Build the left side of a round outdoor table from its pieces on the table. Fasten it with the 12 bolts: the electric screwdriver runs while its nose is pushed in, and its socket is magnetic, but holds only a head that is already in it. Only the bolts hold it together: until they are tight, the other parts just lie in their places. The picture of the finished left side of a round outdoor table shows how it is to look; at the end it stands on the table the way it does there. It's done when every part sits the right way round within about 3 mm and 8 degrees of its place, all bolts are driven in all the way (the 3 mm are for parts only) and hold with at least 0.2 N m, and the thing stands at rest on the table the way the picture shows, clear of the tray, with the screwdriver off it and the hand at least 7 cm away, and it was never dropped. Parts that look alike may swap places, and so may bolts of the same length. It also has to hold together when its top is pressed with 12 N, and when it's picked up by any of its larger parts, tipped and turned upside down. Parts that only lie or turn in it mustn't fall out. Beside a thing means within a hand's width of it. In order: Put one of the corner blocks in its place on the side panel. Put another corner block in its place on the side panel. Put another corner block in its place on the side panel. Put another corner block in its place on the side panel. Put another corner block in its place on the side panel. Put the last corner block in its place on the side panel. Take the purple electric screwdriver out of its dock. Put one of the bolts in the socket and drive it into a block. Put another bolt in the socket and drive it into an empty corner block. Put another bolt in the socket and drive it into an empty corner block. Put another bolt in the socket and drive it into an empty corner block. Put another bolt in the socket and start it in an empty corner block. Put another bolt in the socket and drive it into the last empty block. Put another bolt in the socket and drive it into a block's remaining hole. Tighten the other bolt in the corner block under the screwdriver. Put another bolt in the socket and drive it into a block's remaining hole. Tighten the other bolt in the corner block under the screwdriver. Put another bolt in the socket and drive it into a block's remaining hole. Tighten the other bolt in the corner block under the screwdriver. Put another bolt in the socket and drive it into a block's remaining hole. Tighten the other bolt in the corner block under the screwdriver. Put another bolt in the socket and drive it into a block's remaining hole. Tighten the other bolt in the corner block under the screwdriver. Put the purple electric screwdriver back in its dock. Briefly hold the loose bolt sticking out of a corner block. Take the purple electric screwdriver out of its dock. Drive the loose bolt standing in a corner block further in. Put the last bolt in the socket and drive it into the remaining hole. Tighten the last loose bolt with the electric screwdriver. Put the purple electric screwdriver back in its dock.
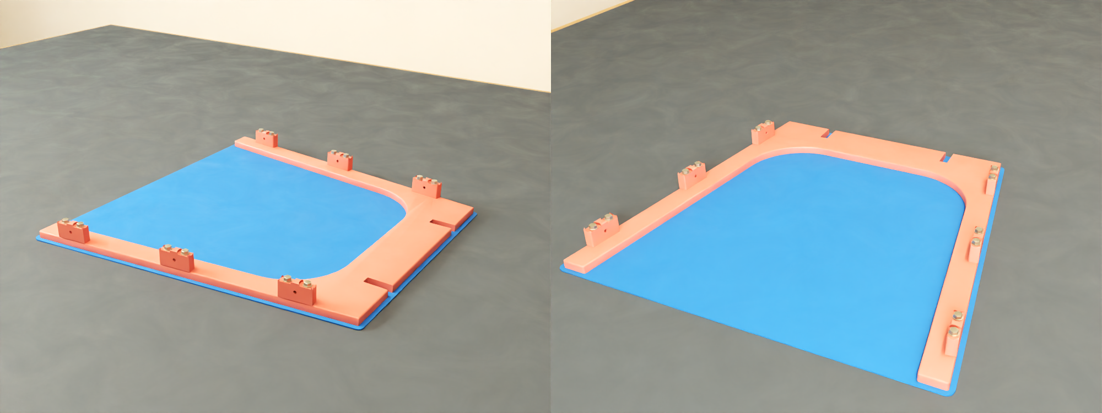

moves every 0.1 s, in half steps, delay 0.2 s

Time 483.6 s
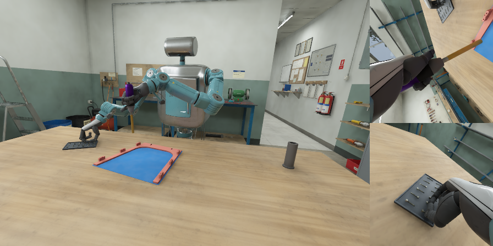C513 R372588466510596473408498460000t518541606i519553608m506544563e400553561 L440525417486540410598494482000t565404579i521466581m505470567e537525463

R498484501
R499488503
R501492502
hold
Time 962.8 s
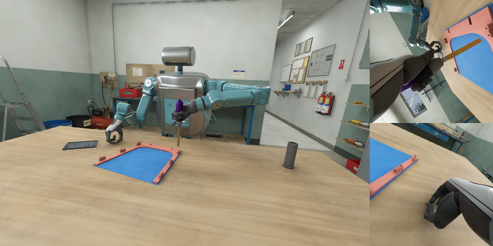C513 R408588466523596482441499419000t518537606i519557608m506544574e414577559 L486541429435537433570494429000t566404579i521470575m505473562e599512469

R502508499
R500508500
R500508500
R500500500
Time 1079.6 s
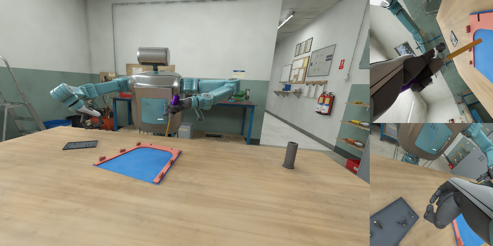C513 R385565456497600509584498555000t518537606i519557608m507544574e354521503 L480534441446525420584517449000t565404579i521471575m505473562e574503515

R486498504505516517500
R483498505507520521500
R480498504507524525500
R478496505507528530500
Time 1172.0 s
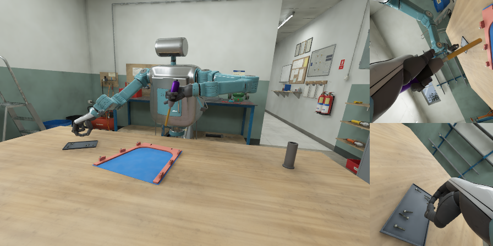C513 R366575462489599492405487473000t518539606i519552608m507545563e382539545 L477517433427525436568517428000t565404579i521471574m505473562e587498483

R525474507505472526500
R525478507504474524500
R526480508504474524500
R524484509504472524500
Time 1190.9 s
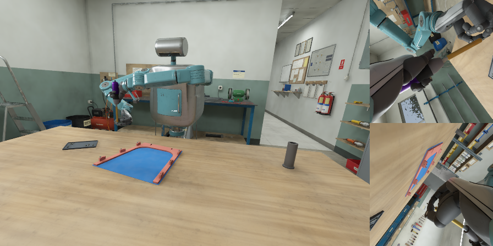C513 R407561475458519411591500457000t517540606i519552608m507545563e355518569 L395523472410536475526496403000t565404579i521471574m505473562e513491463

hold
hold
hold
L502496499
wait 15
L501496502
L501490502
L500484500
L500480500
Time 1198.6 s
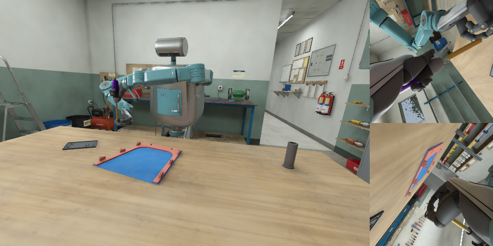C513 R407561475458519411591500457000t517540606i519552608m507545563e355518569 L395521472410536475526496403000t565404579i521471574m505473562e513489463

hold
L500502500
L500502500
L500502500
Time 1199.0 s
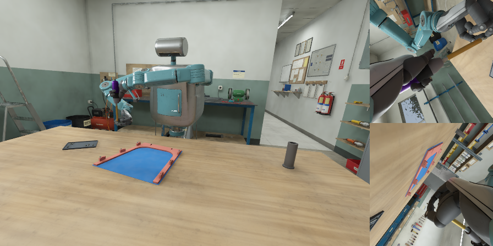C513 R407561475458519411591500457000t517540606i519552608m507545563e355518569 L395522473410536475526496403000t565404579i521471574m505473562e513490463

L500502500
hold
hold
L498500501
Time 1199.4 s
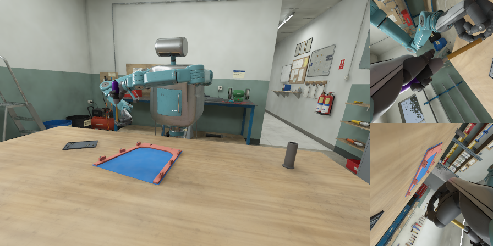C513 R407561475458519411591500457000t517540606i519552608m507545563e355518569 L394523473410536475526496403000t565404579i521471574m505473562e513491463

hold
hold
L501500502
hold
hold
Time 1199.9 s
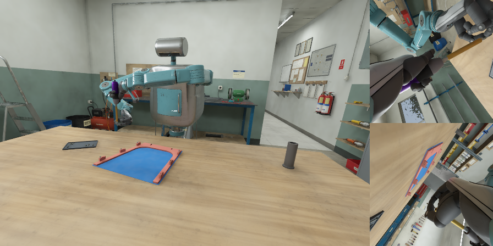C513 R407561475458519411591500457000t517540606i519552608m507545563e355518569 L394523473410536475526496403000t565404579i521471574m505473562e512491463

L500500500
L500502500
hold
hold
hold
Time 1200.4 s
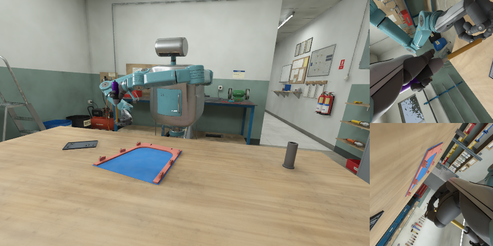C513 R407561475458519411591500457000t517540606i519552608m507545563e355518569 L394524473410536475526496403000t565404579i521471574m505473562e512491463

L501500502
L498502501
L498502501
L500498500
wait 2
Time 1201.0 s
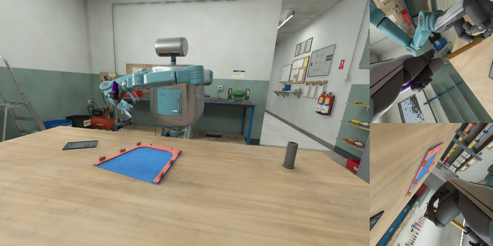C513 R407562475458519411591500457000t518540607i519552608m507545563e355518569 L394524473410537475526496403000t565404579i521471574m505473562e512491463

hold
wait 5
L503500501
hold
L502502499
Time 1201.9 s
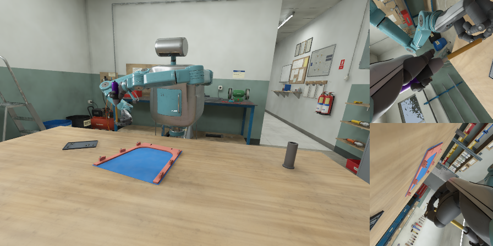C513 R407561475458519411591500457000t518540607i519552608m507545563e355518569 L394524473410536475526496403000t565404579i521471574m505473562e512491463

hold
Rt500505497 L500498500
hold
hold
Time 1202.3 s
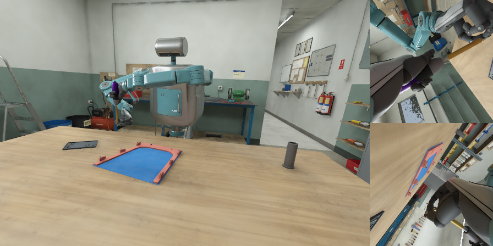C513 R407561475458519411591500457000t518540607i519552608m507545563e355518569 L394524473410536475526496403000t565404579i521471574m505473562e512491463

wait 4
L502500499
hold
L500502500
hold
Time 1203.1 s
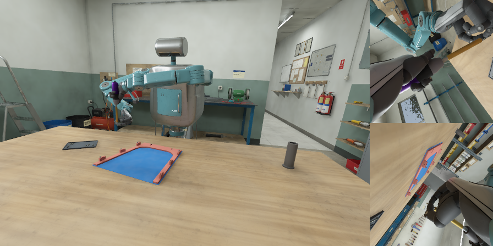C513 R407561475458519411591500457000t518540606i519552608m507545563e355518569 L394524473410536475526496403000t565404579i521471574m505473562e512491463

L498500501
hold
L498500501
hold
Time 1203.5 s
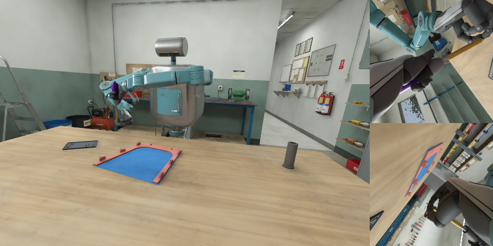C513 R407561475458519411591500457000t518540606i519552608m507545563e355518569 L394524473410536475526496403000t565404579i521471574m505473562e512491463

L500498500
hold
hold
hold
hold
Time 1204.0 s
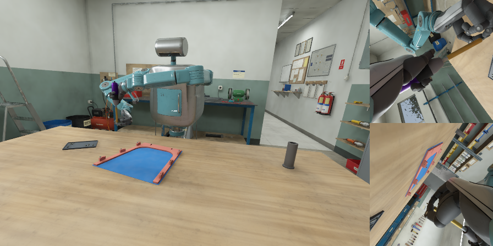C513 R407561475458519411591500457000t518540606i519552608m507545563e355518569 L394524473410536475526496403000t565404579i521471574m505473562e512491463

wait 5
L501496502
hold
L500496500
R500500500
hold
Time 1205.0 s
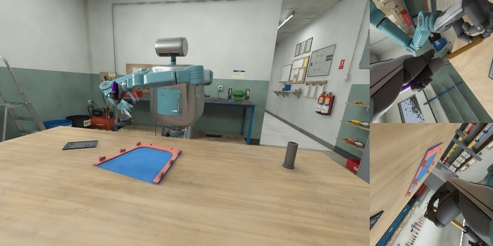C513 R407561475458519411591500458000t517539606i519552608m507545563e355518569 L394524473410536475526496403000t565404579i521471574m505473562e512491463

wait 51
Rt501503499i501496498
Rt500501500i500499500
Rt500499500i500501500
Rt500498500i500502500 L500498500502500499500
Rt500497500i500503500
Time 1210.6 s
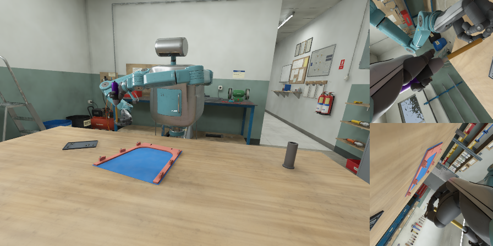C513 R407561475458519411591500458000t517539607i519552609m507545563e355518569 L394524473410536475526496403000t565404579i521471574m505473562e512491463

Rt500497500i499503500
Rt500493500i499508500m500499503
R500500500m500499507
Rt500497500m500498507
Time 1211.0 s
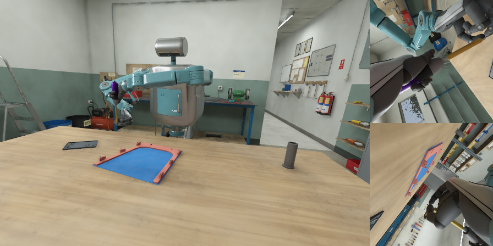C513 R407561475458519411591500458000t517535607i518556608m507544564e355518569 L394524473410536475526496403000t565404579i521470574m505473562e512492463

Rm500500506
Rm500500505
L501496502
L501490502
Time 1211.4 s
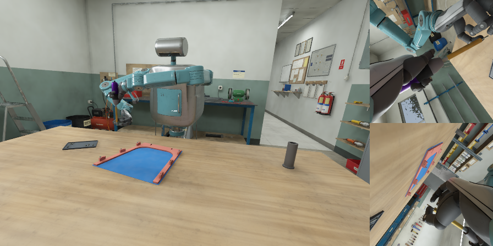C513 R407561475458519411591500457005t517532607i518562608m507543572e355518569 L394524473410536475526496403000t565404579i521470574m505473562e512492463

L504480498
R502502504 L509476491499496498500
R504502509 L520478480499488498500
R508498518 L532482468500482500500
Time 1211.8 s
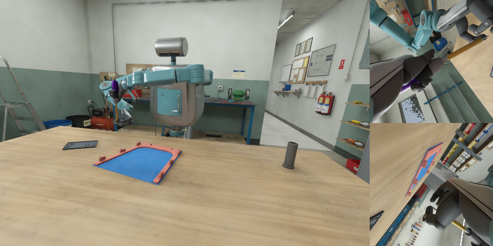C513 R407561475458519411591500458005t517532607i518562608m507543574e355518570 L395521472411536474527496404000t565404579i521470574m505473562e513489463

R510496528499502498500 L546492456500476500500
R511496535500504496500t500505500i500496500 L558502444502470499500
R507498532501508488500t501502499i500497499 L564510437501466497500
R499502522501514482500t501504498i501496498m500500498 L566512436499464498500
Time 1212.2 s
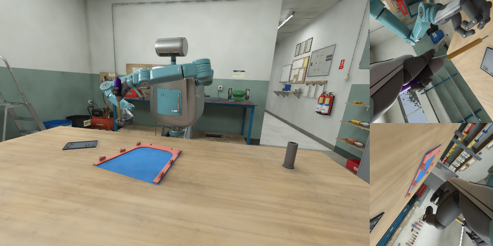C513 R409561480457519412590499456004t517533607i518561608m507543574e355519573 L404519462417536458543496410000t565404579i521470574m505473562e523483461

R488504508501518478500t501505497i501495497m500500497 L565514434499464498500
R479504496502520475500m500500497 L565514434500462500500
R474506490503522472500m500500497 L562516433500462500500
R471508489502524471500t500502500i500498500m500500497e504506494 L560516434501464497500
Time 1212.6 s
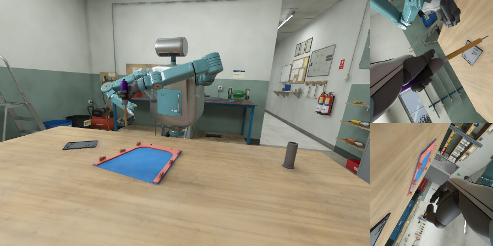C513 R406562483451528418583486446000t518538604i519555606m507543571e356521575 L419522447431536437566496425000t565404579i521470574m505473562e534476461

R472510491502524471500t500502500i500498500m500500497 L562516433501464497500
R474508490500522471500t499497502i499503502m500500502 L564514432502462499500
R474508490502522471500t499497502 L565514434500462500500
R471506489502524471500 L564514432499462498500
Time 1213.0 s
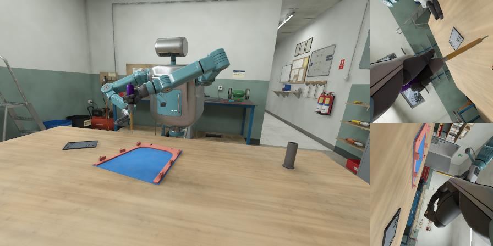C513 R400565481445541427567470432000t518540604i519554606m507543568e356523574 L433526432450536421584496446000t565404579i521470574m505473562e540473463

R473506488502524471500m499500502 L562514433501464497500
R473506488502522471500m499500502 L561516431502464499500e523522498
R470508487503522472500m500500502 L565518430500462500500
R468508488503524472500m500500502 L567518429499462498500e523532497
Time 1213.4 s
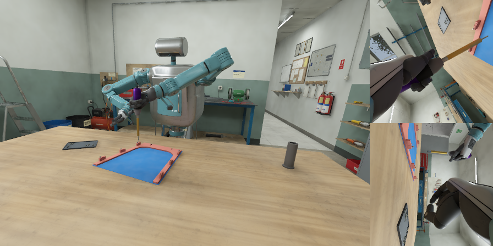C513 R394567479444555438546458422000t517537606i518557607m506543572e357524573 L447529417474536411595496470000t565404579i521470574m505473562e545474463

R468508488500524471500e501500493 L561514431500462500500
R468508488500522471500 L560516432502462499500
R470504487502522471500 L560508432500464500500e505522498
R471510489502524471500 L559516437502466499500
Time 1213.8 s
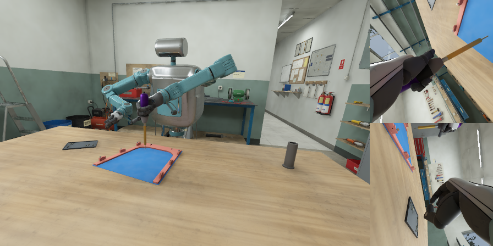C513 R387569476447567448523452415000t517537606i518557608m506543574e358524572 L462532401500536407600496498000t565404579i521470574m505473562e548479462

R470508487503524472500 L552514440502470499500
R471504489503522472500 L542504453500474500500
R469504490502522471500 L531502471500482500500
R467506489502522471500 L517502484500490500500
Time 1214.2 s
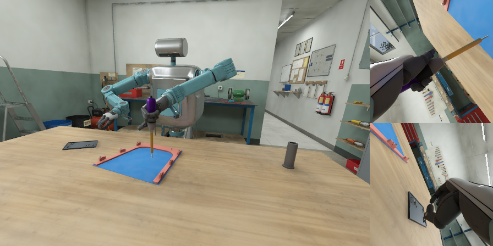C513 R381571474455579458497452412000t517537606i518557608m506543574e358525571 L474535388521536409598495521000t565404579i521470574m505473562e548483462

R467508489502524471500e502490495 L506500493
R467506490500524471500 L499498498501498502500
R467502490500522471500
R467504490502522471500
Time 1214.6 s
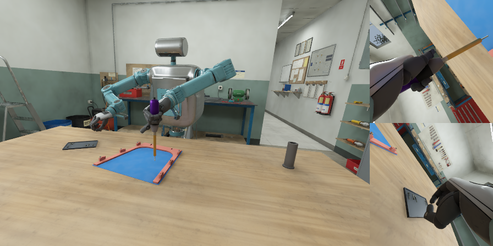C513 R374573472467588466471456415000t517537606i518557608m506543574e358524570 L477535386525535410597496526000t565404579i521470574m505473562e547484462

R467500489503524472500
R469500490503522472500
R471502489502522471500 L501498502
R469506490502522471500
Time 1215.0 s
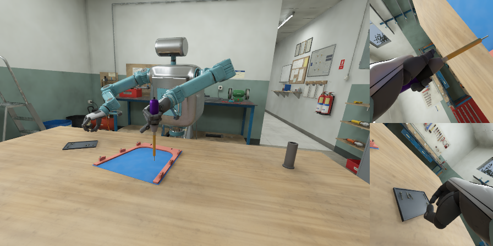C513 R368574470482594472449467421000t517537606i518557608m506543574e358523569 L477536386525535410597496526000t565404579i521470574m505473562e547484462

R467508489502524471500
R467510489502524471500
R469512490500522471500
R472514491501522473500
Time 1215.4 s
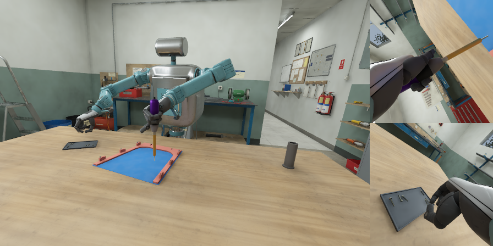C513 R362576468499597476430482431000t517537606i518557608m506543574e358523567 L477536386525535410597496526000t565404579i521470574m505473562e547484462

R472514491503520477500e501496487
R477514493503516481500
R483512497501510487500
R490506498499506492500
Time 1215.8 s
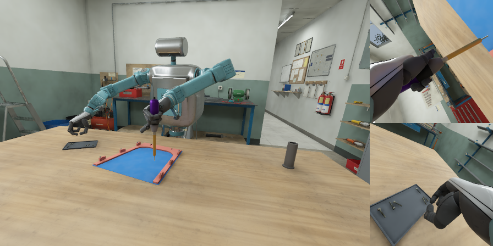C513 R356579466513596476419496442000t517537606i518557608m506543574e359522564 L477536386525536410597496526000t565404579i521470574m505473562e547484462

R496502500
hold
hold
hold
hold
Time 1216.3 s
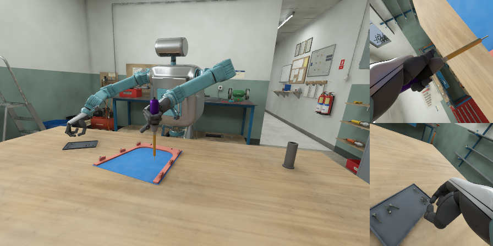C513 R355580466516596475417499444000t517537606i518557608m506543574e359523564 L477536386525535410597496526000t565404579i521470574m505473562e547484462

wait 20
L503498497
L505498491503500501500
L511500484
L515502476
L520504467
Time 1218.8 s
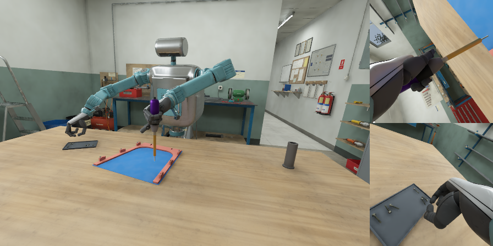C513 R355580466515596475417499444000t517537606i518557608m506543574e359523564 L478536385525536410597496526000t565404579i521470574m505473562e548484462

L522506462
L521508462
L518510466e493506499
L515510474
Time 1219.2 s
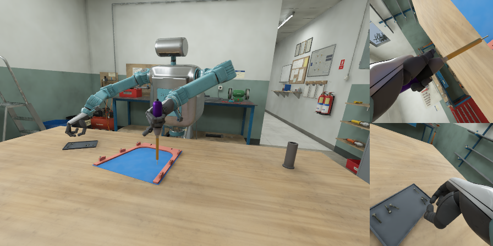C513 R355580466515596475417499444000t517537606i518557608m506543574e359523564 L482537377525536410597496526000t565404579i521470574m505473562e548486461

L510508483
L507508490
L503504497
L500502500
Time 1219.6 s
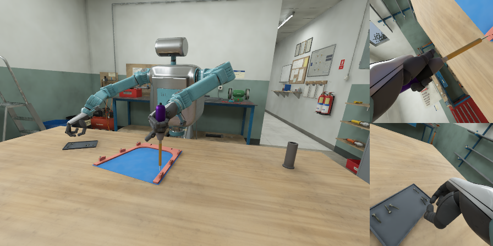C513 R355580466515596475417499444000t517537606i518557608m506543574e359523564 L485540372525536410597496526000t565404579i521470574m505473562e547488461

L501500502
R500500500
hold
hold
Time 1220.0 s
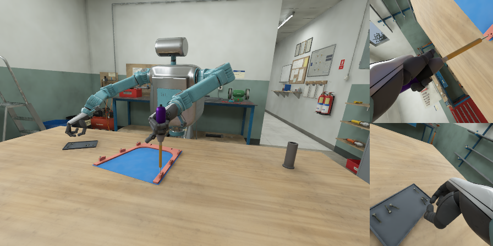C513 R355580466515596475417499444000t517537606i518557608m506543574e359523564 L485540372525536410597496526000t565404579i521470574m505473562e547489461

hold
hold
L500498500
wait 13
L499502503
L499508503
L499508503
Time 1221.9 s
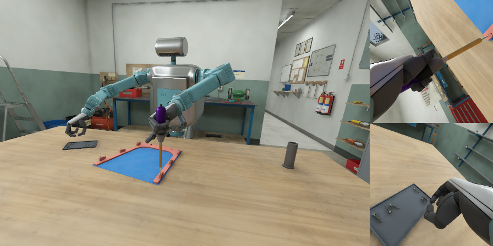C513 R355580466515596475417499444000t517537606i518557608m506543574e359523564 L485541372525536410597496526000t565404579i521470574m505473562e547489461

L500506500
hold
L500502500
hold
